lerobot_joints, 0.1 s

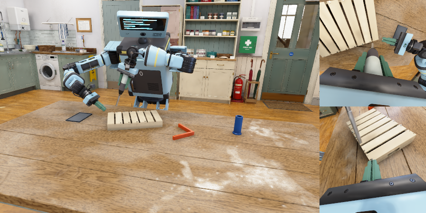R joints 91 53 -80 99 120 -51 111, 487 -138 65, -6 79 -62, 100 7 0, 2. L joints 118 22 -78 103 95 -81 83, 460 -17 220, -1 -35 -94, 1 -94 35, 35. Torso joints 380. Base. Camera 1623 489 491, -93 -22 -31, -24 97 2
{"right_j1.pos": 91.5, "right_j2.pos": 53.1, "right_j3.pos": -79.9, "right_j4.pos": 99.4, "right_j5.pos": 119.9, "right_j6.pos": -51.4, "right_j7.pos": 111.3, "right_grip.pos": 2, "left_j1.pos": 118.3, "left_j2.pos": 21.8, "left_j3.pos": -78.2, "left_j4.pos": 103.4, "left_j5.pos": 95.2, "left_j6.pos": -81.5, "left_j7.pos": 82.5, "left_grip.pos": 32, "t1.pos": 380.0, "forward.pos": 0.0, "left.pos": 0.0, "turn_left.pos": 0.0}

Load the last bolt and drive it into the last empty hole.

{"right_j1.pos": 90.6, "right_j2.pos": 55.9, "right_j3.pos": -79.0, "right_j4.pos": 97.7, "right_j5.pos": 122.1, "right_j6.pos": -52.2, "right_j7.pos": 108.5, "right_grip.pos": 0, "left_j1.pos": 115.2, "left_j2.pos": 18.1, "left_j3.pos": -76.3, "left_j4.pos": 96.3, "left_j5.pos": 93.8, "left_j6.pos": -76.2, "left_j7.pos": 78.0, "left_grip.pos": 23, "t1.pos": 380.4, "forward.pos": 0.1, "left.pos": 0.1, "turn_left.pos": 0.0}
